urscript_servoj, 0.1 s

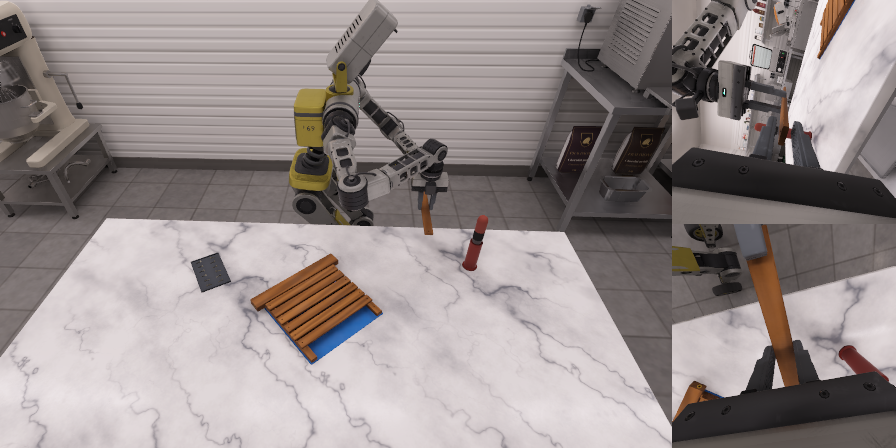R joints 60 80 -53 120 -91 99 -52, 351 -352 149, 0 0 -100, 100 0 0, 26. L joints 42 8 -74 91 112 -18 21, 350 -237 138, 0 -100 0, -1 0 -100, 22. Torso joints 343. Base. Camera 144 -1433 987, -7 75 -65, 100 8 -1
servoj([1.0515, 1.3981, -0.9282, 2.0937, -1.5845, 1.7227, -0.9067]) # right
rq_move(194) # right
servoj([0.7382, 0.1359, -1.2838, 1.5926, 1.9626, -0.3076, 0.3724]) # left
rq_move(204) # left
set_torso([0.343])
set_base([0.000, 0.000, 0.0000])

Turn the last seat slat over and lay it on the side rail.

rq_move(203) # right
servoj([0.7399, 0.1358, -1.2851, 1.5925, 1.9616, -0.3054, 0.3750]) # left
rq_move(213) # left
